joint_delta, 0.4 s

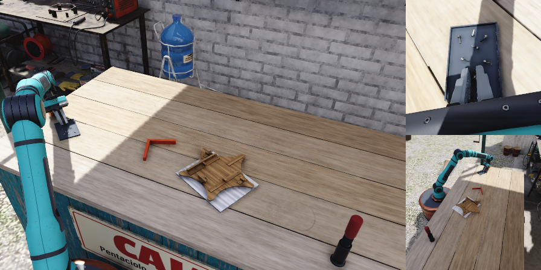R joints -43 35 75 -15 109 -21, 664 481 785, -30 -60 -74, -90 44 0, 11. Base. Camera -267 -667 1732, 73 32 -61, 41 -91 2

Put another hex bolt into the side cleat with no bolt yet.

R500502505500493500489
